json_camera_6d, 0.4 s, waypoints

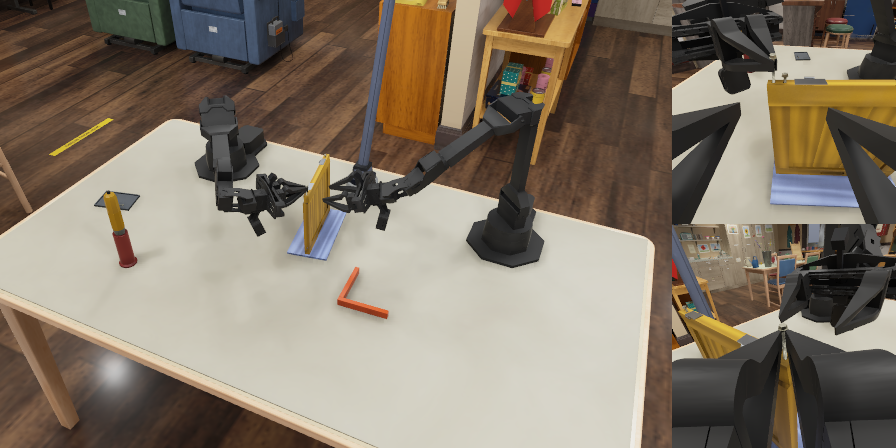R -83 -86 1508, 90 -14 40, 41 57 -72, 2. L -14 -76 1516, -94 9 34, 24 -54 80, 64. Camera 1843, 0 -79 -62
{"right": {"position": [-0.083, -0.086, 1.508], "rotation": [0.125, -0.810, -0.572, 0.407, 0.568, -0.715], "gripper": 0.002}, "left": {"position": [-0.014, -0.076, 1.516], "rotation": [-0.253, -0.834, -0.490, 0.240, -0.544, 0.804], "gripper": 0.064}}

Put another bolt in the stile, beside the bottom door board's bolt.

{"right": {"position": [-0.086, -0.086, 1.508], "rotation": [0.125, -0.812, -0.570, 0.411, 0.565, -0.715], "gripper": 0.000}, "left": {"position": [-0.014, -0.076, 1.516], "rotation": [-0.254, -0.834, -0.489, 0.241, -0.545, 0.803], "gripper": 0.064}}
